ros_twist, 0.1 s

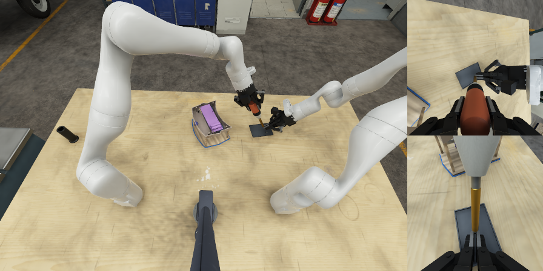R 432 -314 49, 5 56 -83, 100 -8 0, 2. L 441 -202 193, -5 -50 -86, -17 -85 50, 36. Camera -93 3 810, 51 2 -86, 5 -100 0

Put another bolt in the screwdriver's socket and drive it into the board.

right_twist: {linear: {x: 0.000, y: 0.000, z: 0.000}, angular: {x: 0.00, y: 0.00, z: 0.00}}
right_gripper: {position: 0.000}
left_twist: {linear: {x: 0.000, y: 0.000, z: 0.000}, angular: {x: -0.07, y: -0.33, z: -0.56}}
left_gripper: {position: 0.020}
